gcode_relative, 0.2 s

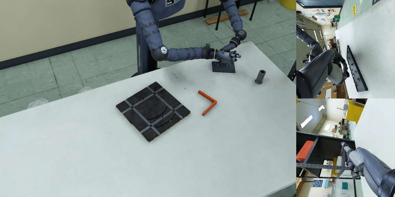R 569 147 224, 33 87 36, 92 -22 -31, 0, tips 67 94 80, 22 35 69, 6 30 60, -11 27 57, -28 41 72. L 467 171 28, 60 -55 -58, 66 75 -5, 0, tips 17 -39 106, 19 -52 108, 6 -44 68, -10 -41 61, -21 -40 55. Base. Camera 1246 -1119 1369, -49 41 -77, 64 77 0

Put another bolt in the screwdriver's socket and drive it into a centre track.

T1 G91 G1 X-1.7 Y11.3 Z-13.0 A0.9 B0.8 C0.0 S0.0
T2 G91 G1 X1.7 Y0.2 Z-2.9 A-1.1 B-3.7 C0.8 S0.1
